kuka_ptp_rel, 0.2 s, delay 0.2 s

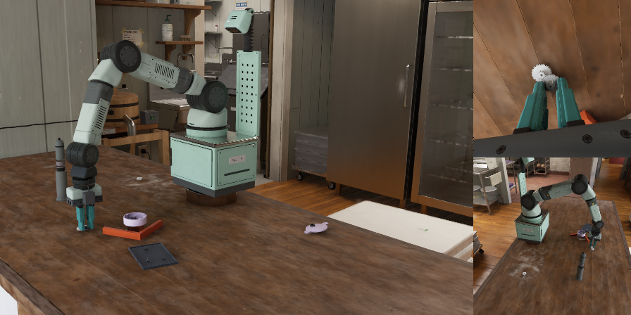R joints 3 62 9 94 -19 25 -65, 505 1 18, 0 0 -100, -99 11 0, 17. Camera 1214 1442 597, -66 -71 -23, -74 68 1

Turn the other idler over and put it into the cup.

PTP_REL {A1 0.04, A2 -0.30, A3 0.07, A4 0.14, A5 0.03, A6 0.16, A7 -0.02}
GRIP(0.3)
